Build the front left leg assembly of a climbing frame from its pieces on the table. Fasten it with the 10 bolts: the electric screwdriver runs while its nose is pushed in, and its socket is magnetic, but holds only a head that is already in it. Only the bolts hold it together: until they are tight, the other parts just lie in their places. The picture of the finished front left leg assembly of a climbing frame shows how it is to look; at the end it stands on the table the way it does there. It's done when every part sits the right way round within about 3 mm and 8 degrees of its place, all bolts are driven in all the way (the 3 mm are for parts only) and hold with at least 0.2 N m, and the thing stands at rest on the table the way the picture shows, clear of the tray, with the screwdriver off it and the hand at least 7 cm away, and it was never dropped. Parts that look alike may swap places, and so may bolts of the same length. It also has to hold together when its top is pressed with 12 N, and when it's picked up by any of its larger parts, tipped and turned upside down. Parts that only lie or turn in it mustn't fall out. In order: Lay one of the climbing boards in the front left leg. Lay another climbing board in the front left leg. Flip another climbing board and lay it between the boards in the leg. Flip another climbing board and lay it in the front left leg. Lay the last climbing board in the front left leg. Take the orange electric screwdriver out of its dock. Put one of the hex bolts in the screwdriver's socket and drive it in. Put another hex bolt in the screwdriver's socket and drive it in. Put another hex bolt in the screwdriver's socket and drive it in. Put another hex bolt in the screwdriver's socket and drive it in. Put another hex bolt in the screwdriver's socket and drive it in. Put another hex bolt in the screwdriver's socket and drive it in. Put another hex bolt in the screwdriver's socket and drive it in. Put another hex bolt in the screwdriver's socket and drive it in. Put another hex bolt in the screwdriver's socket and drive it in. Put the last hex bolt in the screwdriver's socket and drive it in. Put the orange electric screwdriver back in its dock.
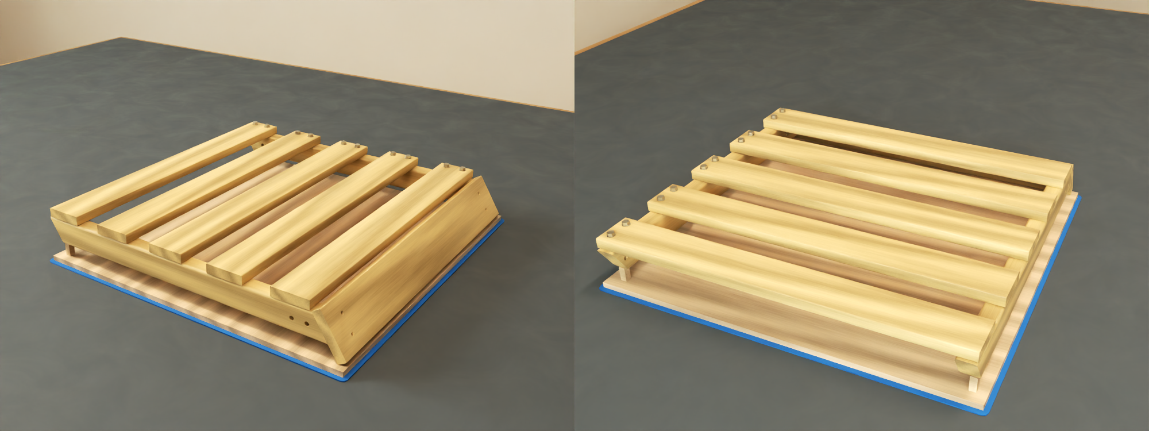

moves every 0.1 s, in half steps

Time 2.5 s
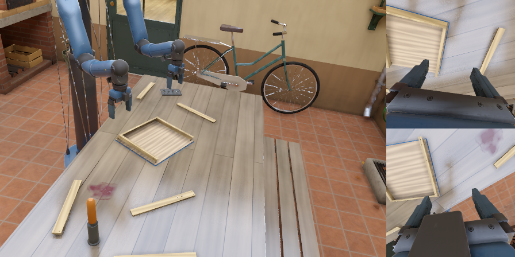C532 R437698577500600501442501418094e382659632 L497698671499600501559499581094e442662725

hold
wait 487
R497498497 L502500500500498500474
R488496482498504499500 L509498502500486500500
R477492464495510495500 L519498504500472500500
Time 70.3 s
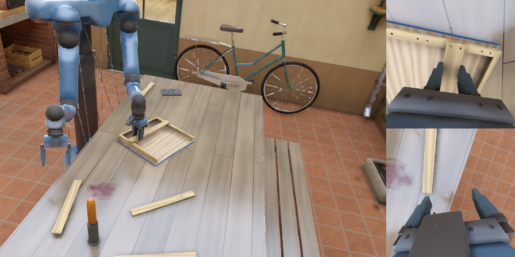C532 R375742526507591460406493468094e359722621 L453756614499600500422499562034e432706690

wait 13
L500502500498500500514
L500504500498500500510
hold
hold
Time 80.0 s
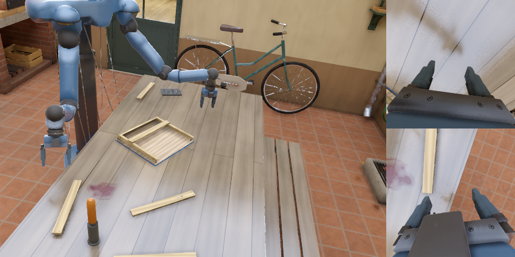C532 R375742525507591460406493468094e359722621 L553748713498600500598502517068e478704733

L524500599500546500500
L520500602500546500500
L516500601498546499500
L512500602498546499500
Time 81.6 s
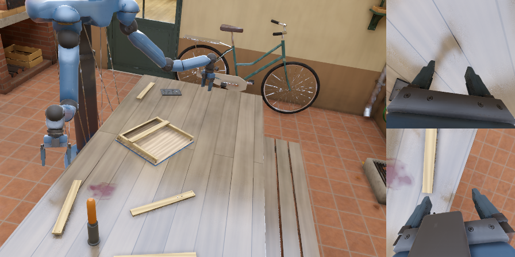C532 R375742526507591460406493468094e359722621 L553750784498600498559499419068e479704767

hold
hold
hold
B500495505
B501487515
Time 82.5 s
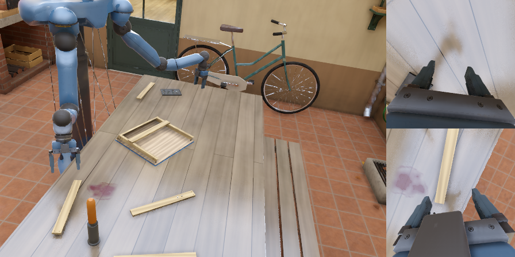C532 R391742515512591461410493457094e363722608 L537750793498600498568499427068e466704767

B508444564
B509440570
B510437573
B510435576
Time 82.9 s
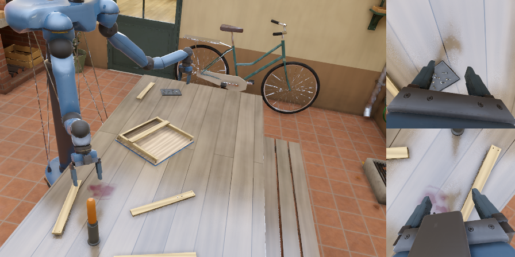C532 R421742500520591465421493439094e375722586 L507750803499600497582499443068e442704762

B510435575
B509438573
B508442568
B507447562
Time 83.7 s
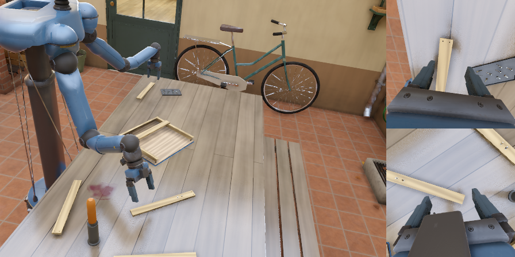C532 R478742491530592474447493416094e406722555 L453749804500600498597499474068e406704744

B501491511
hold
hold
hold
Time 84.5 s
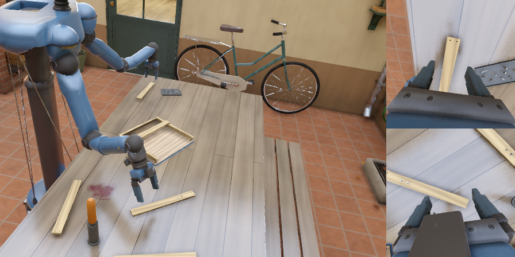C532 R483742491531591475449493414094e408722554 L449749804500600497597499477068e404704743

hold
hold
hold
hold
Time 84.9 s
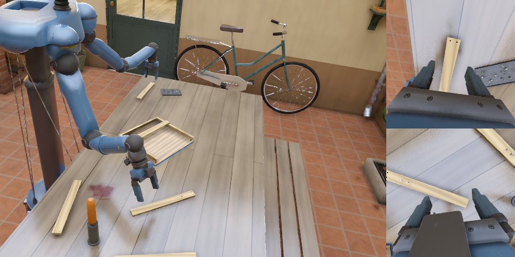C532 R483742492531591474449493414094e408722554 L449750804500600497597499477068e404704743

hold
hold
hold
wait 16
L500500500
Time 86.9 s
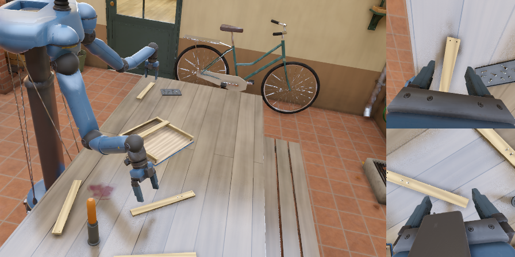C532 R483742492531591474449493414094e408722554 L449750804500600497597499477068e404704743

L498514499
L498532499
L496542499
L496542499500500500482
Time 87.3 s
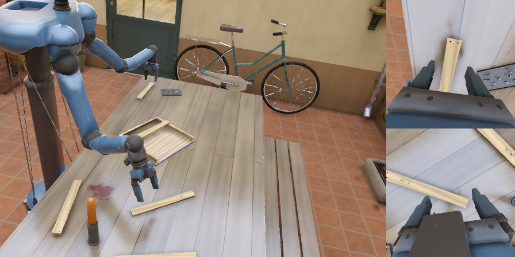C532 R483742492531591474449493414094e408722554 L449755804500600497597499477068e404705742

L498540499
L500540498
L502532500
L502520500
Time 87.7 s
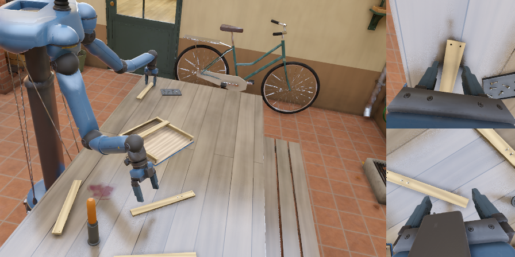C532 R483742492531591474449493414094e408722554 L448763804500600497597499477053e403705741

L500510500
L500506500
hold
L500500500
L500500500500500500460
L500500500500500500460
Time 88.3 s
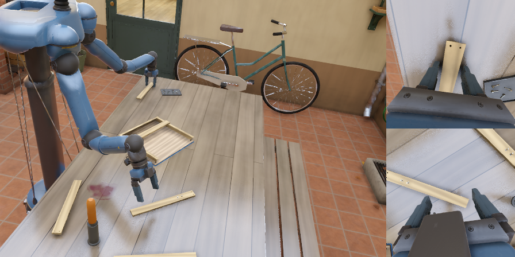C532 R483742492531591474449493414094e408722554 L449766804500600497597499477050e403705741

L500498500500500500460
hold
L498500500
L498500500500500500461
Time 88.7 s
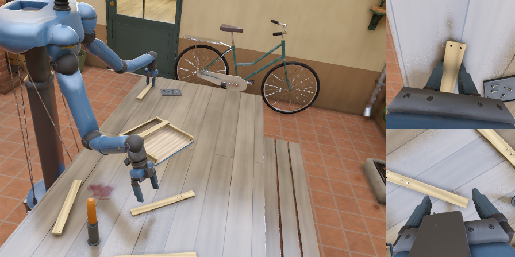C532 R483742492531591474449493414094e408722554 L449766804500600497597499477035e403705741

hold
hold
hold
hold
hold
L500500500
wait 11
L500484500
L500464500
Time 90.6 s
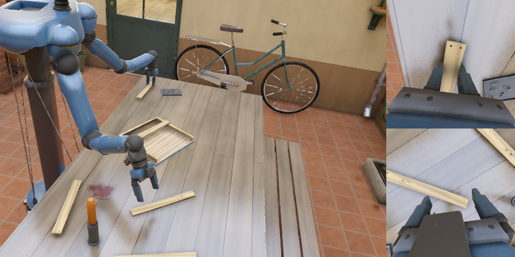C532 R483742492531591474449493414094e408722554 L449763804500600497597499477034e403706741

L501442498
L505430495500498500500
L523442482500492500500
L543464465498484500500
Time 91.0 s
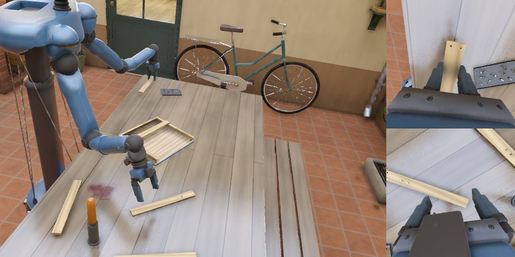C532 R483742492531591474449493414094e408722554 L452751801500600498598499482034e405705741

L560484449499476502500
L570492438500472502500
L574494429502470501500
L573494425502468500500
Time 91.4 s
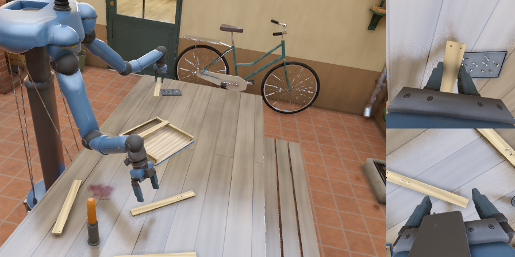C532 R483742492531591474449493414094e408722554 L466749789500600499600500500034e411705735

L568494422500468500500
L565492421500470500500
L561494418500470500500
L556494415500468500500
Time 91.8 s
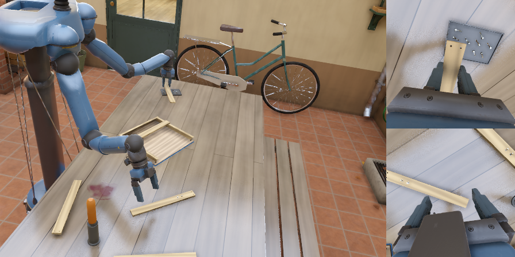C532 R483742492531591474449493414094e408722554 L480748772500600500597501524034e418706727

L553494411500468500500
L549494410500470500500
L544494407500470500500
L541494406500470498500
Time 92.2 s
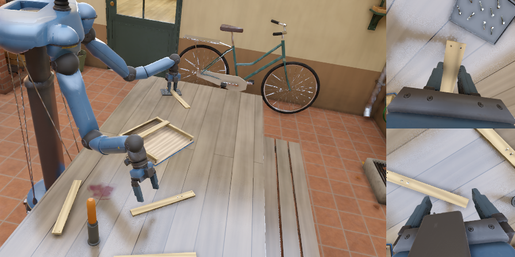C532 R483742492531591474449493414094e408722554 L493747749499600500587500549034e423707718

L539494404500468498500
L534494401500468500500
L530494400498470500500
L528494401498470499500
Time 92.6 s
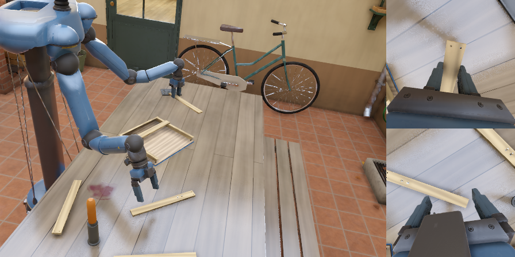C532 R483742492531591474449493414094e408722554 L500746728500600500573500568034e426707708

L526492401500468498500
L522492400500468500500
L515492400500468500500
L511494399498468499500
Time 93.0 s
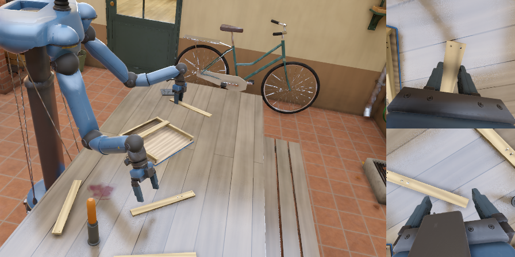C532 R483742492531591474449493414094e408722554 L505744706500600501554499584034e428708698

L507496398498468499500
L507498398498466500500
L504500396500464500500
L502498397500462500500
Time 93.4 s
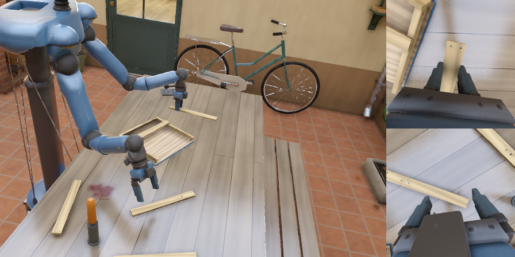C532 R483742492531591474449493414094e408722554 L506744683500600501529499596034e428708688

L500498397498460500500
L496498396498462500500
L490500396498462500500
L486500397498462499500
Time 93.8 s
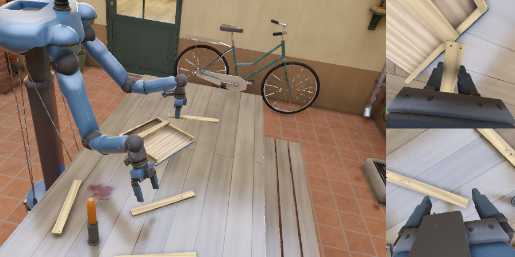C532 R483742492531591474449493414094e408722554 L505744661499600500500500600034e429706677

L482500399500462500500
L478498400500462500500
L474498399498462500500
L472498400498462500500
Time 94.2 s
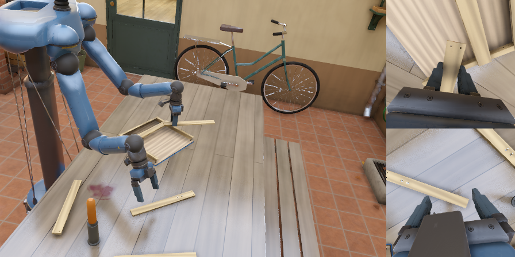C532 R483742492531591474449493414094e408722554 L500744638499600500471500596034e427705667

L466500401500462500500
L461500404500462500500
L459498407500462500500
L457498407500462500500
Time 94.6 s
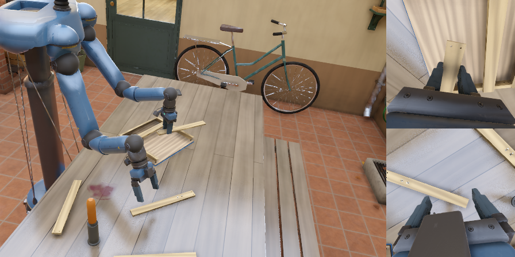C532 R483742492531591474449493414094e408722554 L492744617499600500445499583034e424704657

L452498409500462500500
L449498414498464500500
L452504427498468500500
L460514444500474500500
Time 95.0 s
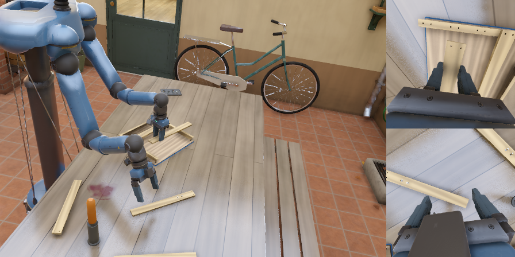C532 R483742492531591474449493414094e408722554 L481745600499600499425499566034e420703648

L476524467500484500500
L489530486
L495522497
hold
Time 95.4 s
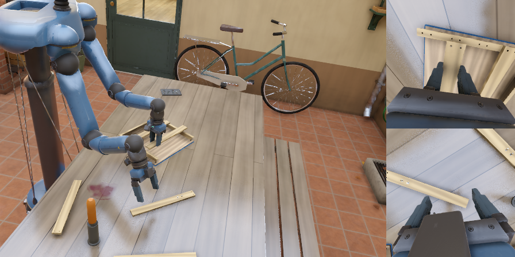C532 R483742492531591474449493414094e408722554 L479750597498600499422499563034e418703646

L500500500
hold
hold
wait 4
L495504495501498498500
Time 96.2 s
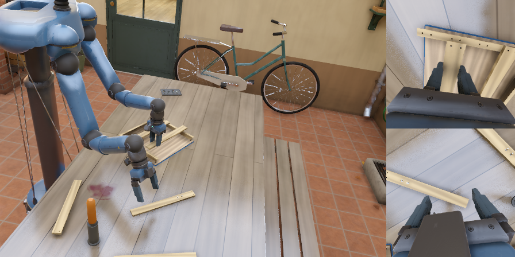C532 R483742492531591474449493414094e408722554 L479750597499600499422500563034e418703646

L489514490503498497500
L489520490
L497518495
L500512500
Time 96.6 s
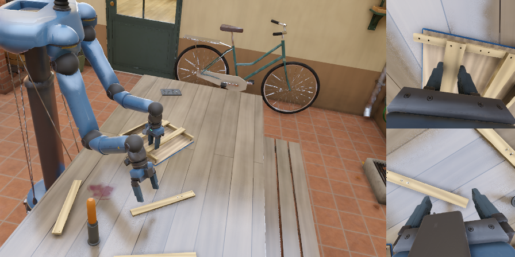C532 R483742492531591474449493414094e408722554 L477754595500600501422499562034e416704645

L500508502
hold
L500502500
hold
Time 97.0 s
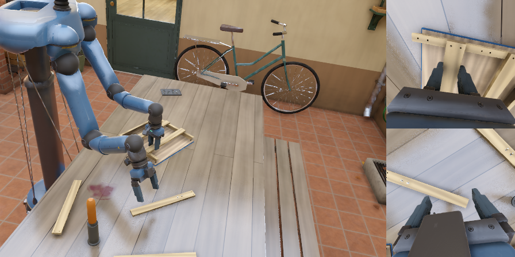C532 R483742492531591474449493414094e408722554 L477755595500600500422499562034e416704646

L500502500
hold
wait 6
L500502500500500500514
L500502500500500500510
